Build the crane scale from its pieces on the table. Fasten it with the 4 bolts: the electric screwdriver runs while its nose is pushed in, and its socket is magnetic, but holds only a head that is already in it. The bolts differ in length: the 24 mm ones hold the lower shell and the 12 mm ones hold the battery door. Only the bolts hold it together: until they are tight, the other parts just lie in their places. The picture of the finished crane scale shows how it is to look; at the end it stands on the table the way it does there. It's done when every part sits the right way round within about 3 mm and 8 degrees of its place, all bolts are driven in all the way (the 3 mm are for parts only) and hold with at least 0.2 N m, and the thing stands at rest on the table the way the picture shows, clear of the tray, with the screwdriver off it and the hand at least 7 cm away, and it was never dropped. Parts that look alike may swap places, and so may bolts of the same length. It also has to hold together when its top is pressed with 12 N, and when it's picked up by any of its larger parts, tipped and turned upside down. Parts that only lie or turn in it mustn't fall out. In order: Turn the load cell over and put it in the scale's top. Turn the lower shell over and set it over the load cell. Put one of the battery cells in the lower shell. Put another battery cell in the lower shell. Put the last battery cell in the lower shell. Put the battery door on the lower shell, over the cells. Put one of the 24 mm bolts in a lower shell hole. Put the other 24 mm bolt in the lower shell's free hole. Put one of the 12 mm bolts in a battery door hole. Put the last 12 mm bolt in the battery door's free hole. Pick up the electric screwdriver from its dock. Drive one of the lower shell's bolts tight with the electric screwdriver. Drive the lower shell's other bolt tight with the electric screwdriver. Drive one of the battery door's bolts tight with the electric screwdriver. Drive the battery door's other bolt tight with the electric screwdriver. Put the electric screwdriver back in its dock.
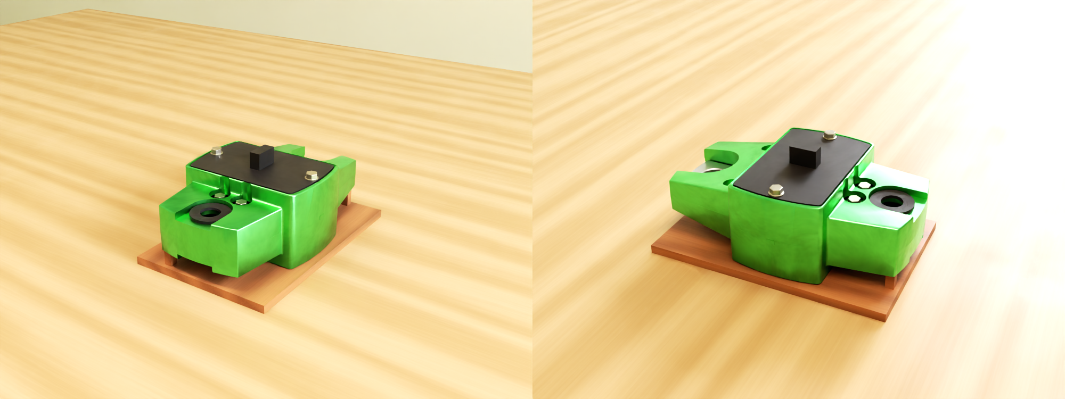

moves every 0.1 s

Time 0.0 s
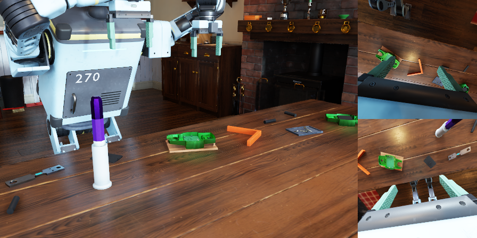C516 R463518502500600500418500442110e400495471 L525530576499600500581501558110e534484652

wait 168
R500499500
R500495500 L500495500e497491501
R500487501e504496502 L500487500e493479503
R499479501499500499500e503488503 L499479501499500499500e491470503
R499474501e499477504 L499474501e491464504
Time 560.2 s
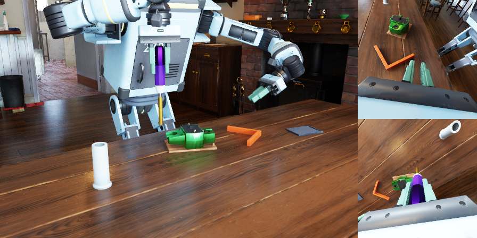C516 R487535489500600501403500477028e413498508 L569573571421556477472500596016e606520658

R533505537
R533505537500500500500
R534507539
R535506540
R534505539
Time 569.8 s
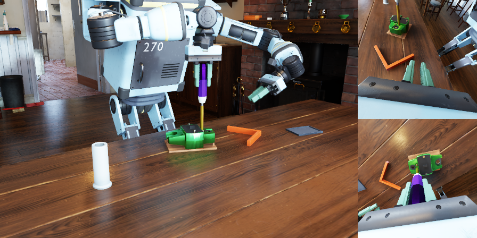C516 R518550524500600500403500478028e443506510 L569573571421557477472500596016e606520658

R500506500
hold
R500506500
hold
R500506500
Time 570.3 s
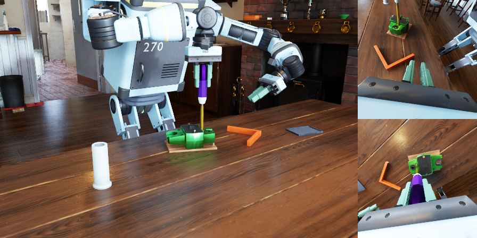C516 R518551524500600501403500477028e443506510 L569573571421557477472500596016e606520657

hold
hold
R500507500
hold
hold
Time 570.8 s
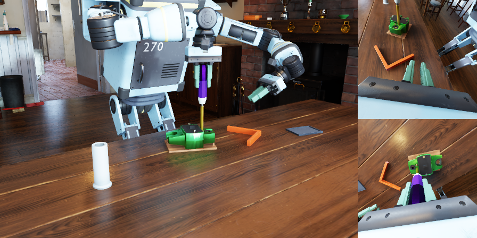C516 R518551524500600501403500477028e443506510 L569573571421556477472500596016e606520657

R500507501
R500508501
hold
R500508500
hold
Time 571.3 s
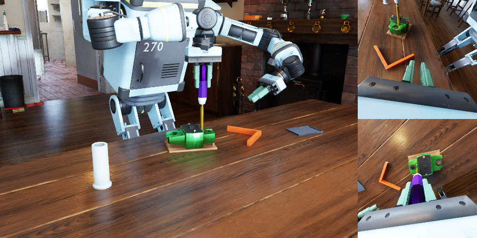C516 R518551524500600501403500477028e443506510 L569573571421556477472500596016e606520657

R500509500
hold
R500509500
hold
R500509500
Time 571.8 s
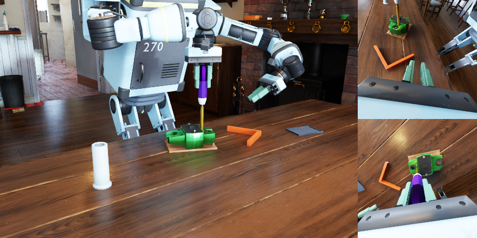C516 R518552524500600501403500477028e443506510 L569573571421556477472500596016e606520657

R499510500
hold
hold
hold
hold
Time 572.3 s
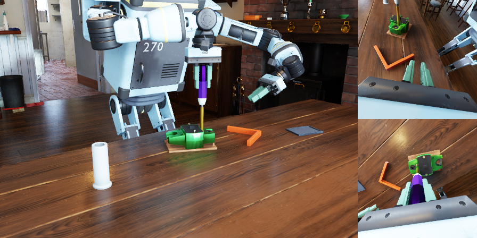C516 R518552524500600501403500477028e442507510 L569573571421556477472500596016e606520657

hold
hold
hold
hold
hold
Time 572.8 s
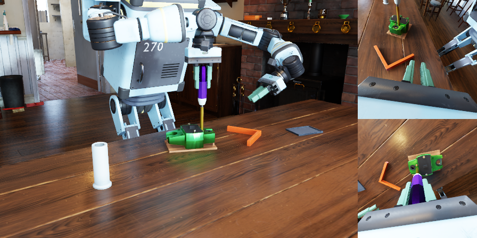C516 R518552524500600501403500477028e442507510 L569573571421556477472500596016e606520657

hold
hold
hold
hold
hold
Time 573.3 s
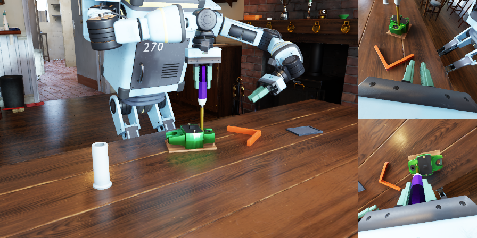C516 R518552524500600501403500477028e442507510 L569573571421557477472500596016e606520658

hold
hold
hold
hold
hold
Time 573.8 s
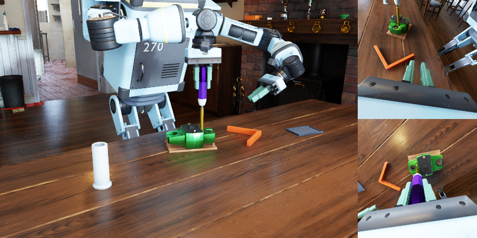C516 R518552524500600501403500477028e442507510 L569573571421557477472500596016e606520658

hold
hold
hold
hold
hold
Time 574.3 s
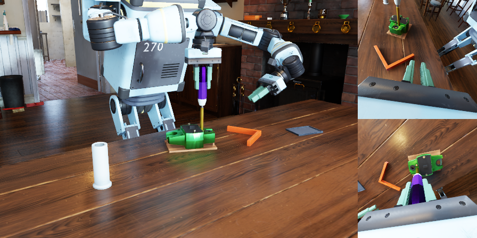C516 R518552524500600501403500477028e442507510 L569573571421557477472500596016e606520658

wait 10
R500505501
R500501500
R500496500
R500493500
R500489501
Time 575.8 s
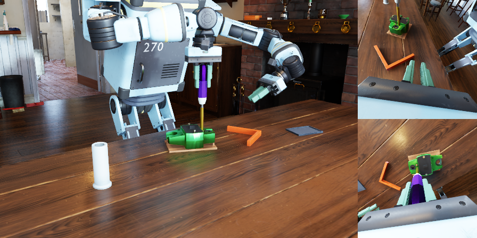C516 R518551524500600501403500477028e442506510 L569573571421556477472500596016e606520658

R500478500
R500475498
R502480493
R503488489
R502494490
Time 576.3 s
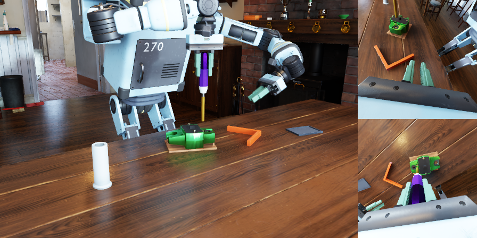C516 R519541521500600501403500477028e443501510 L569573571421556477472500596016e606520658

R501497494
R501499497
hold
hold
hold
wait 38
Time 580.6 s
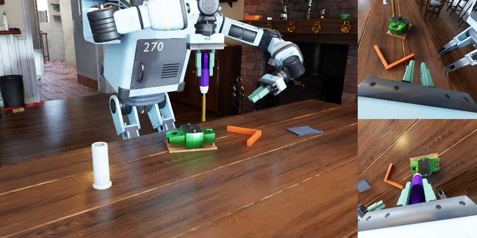C516 R519541519500600501403500477028e444501510 L569573571421556477472500596016e606520658

R500506501
R500515501
R499518501
R499515501
R499510501
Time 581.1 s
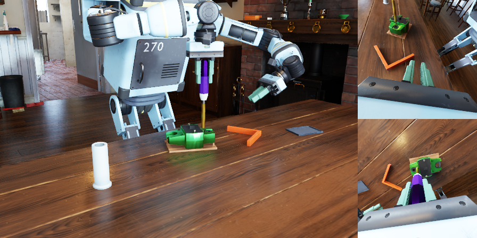C516 R519548520500600501403500477028e443504510 L569573571421556477472500596016e606520658

R500506501
R500505500
R500506500
R500506500
hold
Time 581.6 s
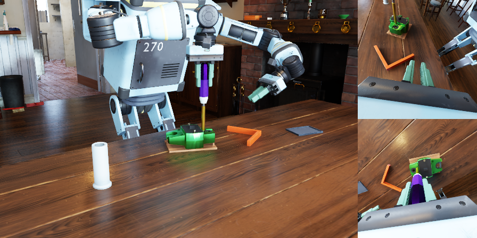C516 R519550520500600501403500477028e443505510 L569573571421556477472500596016e606520658

R499504500
hold
hold
hold
hold
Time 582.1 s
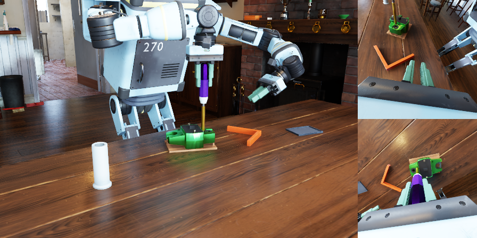C516 R519550520500600501403500477028e443505510 L569573571421556477472500596016e606520657

hold
hold
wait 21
R500503500
R500504500
R500505500
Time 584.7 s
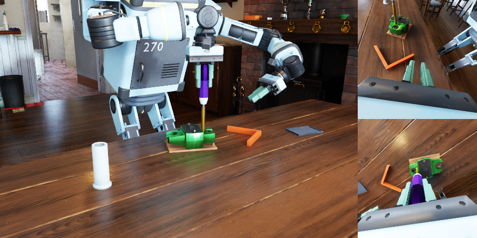C516 R519550520500600501403500477028e443506510 L569573571421556477472500596016e606520658

R500505500
R500505500
R500505500
R500506500
hold
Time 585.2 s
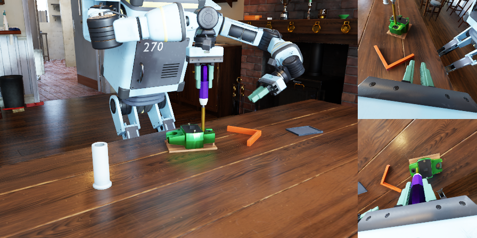C516 R519551520500600501403500477028e443506510 L569573571421556477472500596016e606520657

hold
R500505500
R500506500
hold
R500506500
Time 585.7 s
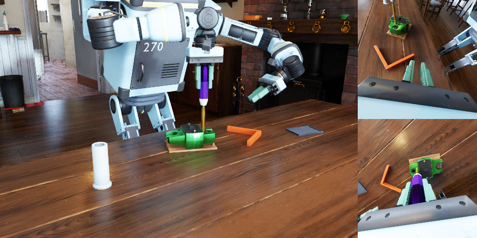C516 R519551520500600501403500477028e443506510 L569573571421556477472500596016e606520657

hold
R500507500
hold
hold
R499507500
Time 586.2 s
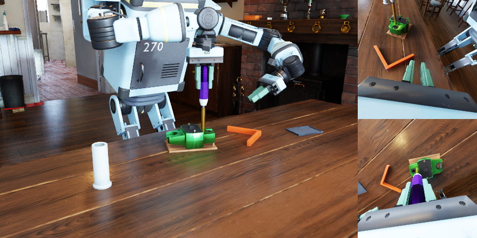C516 R519551520500600501403500477028e443506510 L569573571421556477472500596016e606520657

hold
R499508500
R500508500
hold
R500508500
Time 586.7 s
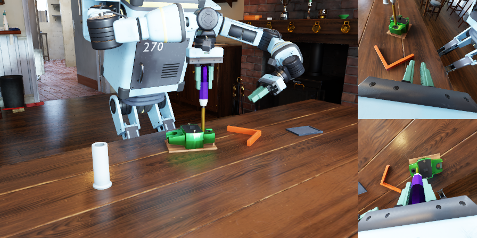C516 R519552520500600501403500477028e442506510 L569573571421556477472500596016e606520657

hold
R500508501
hold
R500508500
hold
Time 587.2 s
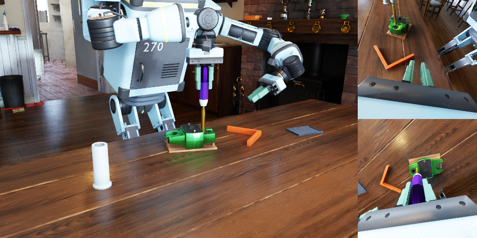C516 R519552520500600501403500477028e443506510 L569573571421556477472500596016e606520657

hold
hold
hold
hold
hold
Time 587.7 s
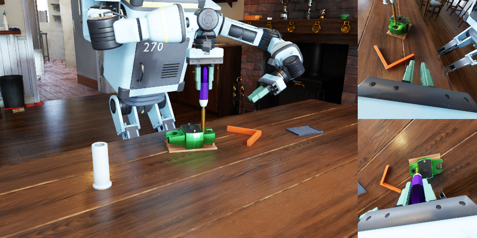C516 R519552520500600501403500477028e443506510 L569573571421556477472500596016e606520657

hold
hold
hold
hold
hold
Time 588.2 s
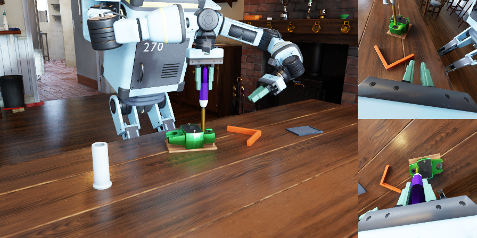C516 R519552520500600501403500477028e443507510 L569573571421557477472500596016e606520658

hold
hold
hold
hold
hold
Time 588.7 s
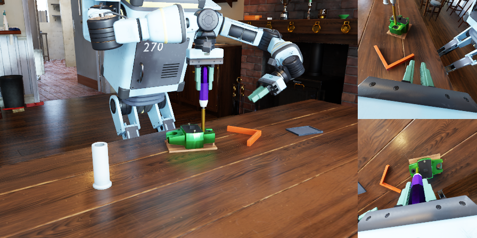C516 R519552520500600501403500477028e443507510 L569573571421557477472500596016e606520658

hold
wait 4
R500503501
R500499501
R500495500
R500493500
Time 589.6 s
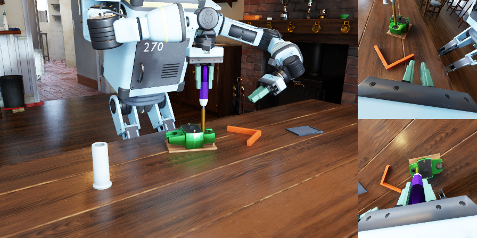C516 R519551520500600501403500477028e443506510 L569573571421556477472500596016e606520658

R500485500
R500476500
R497477494
R490484483
R486491477
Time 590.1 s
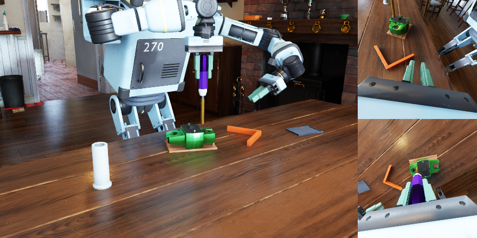C516 R517542516500600501403500477028e441501509 L569573571421556477472500596016e606520658

R485494477
R489496482
R493498489e493495499
R497499495
hold
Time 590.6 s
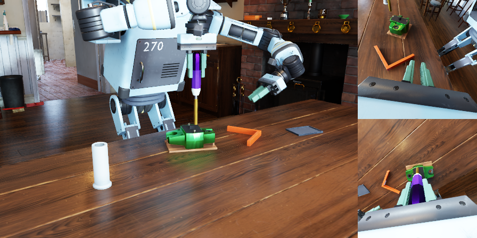C516 R512540508500600501403500477028e436499508 L569573571421557477472500596016e606520657

hold
hold
R500499500
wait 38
R500500501
R499507504
R499514508
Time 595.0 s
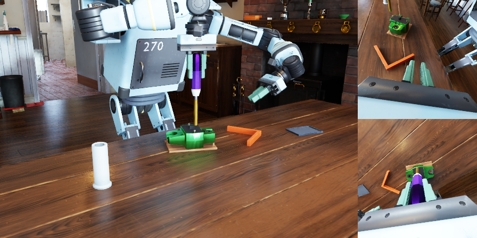C516 R511542509500600501403500477028e435500508 L569573571421556477472500596016e606520657

R499513506
R500508502
R500505500
R500504501
R500505501
